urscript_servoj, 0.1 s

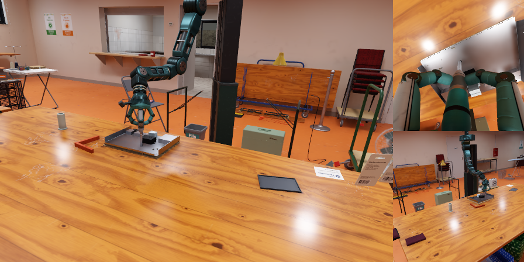R joints -46 19 72 33 -66 124, 348 366 116, -1 1 -100, 10 -99 -1, 24, tips 0 -21 135, 18 10 134, -17 10 134. Torso joints 815. Base. Camera 231 1474 494, -12 -93 -34, -99 11 5
servoj([-0.8113, 0.3234, 1.2598, 0.5811, -1.1469, 2.1614])
rq_move(213)
set_thumb([0.000, -0.021, 0.135])
set_index([0.018, 0.010, 0.134])
set_middle([-0.017, 0.010, 0.134])
set_torso([0.815])
set_base([0.000, 0.000, 0.0000])

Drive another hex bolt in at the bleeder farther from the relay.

servoj([-0.8099, 0.3237, 1.2594, 0.5849, -1.1483, 2.1607])
rq_move(240)
set_thumb([0.000, -0.012, 0.129])
set_index([0.000, 0.000, 0.120])
set_middle([-0.001, 0.008, 0.124])
set_base([0.000, 0.000, 0.0003])
